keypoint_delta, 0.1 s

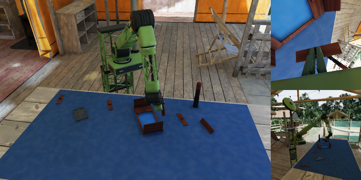R 156 956 1199, 27 78 57, -6 -57 82, 7. Base. Camera 1097, -2 56 83, 100 3 0

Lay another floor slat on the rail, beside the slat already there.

R490504511477499512488505499 B500500500
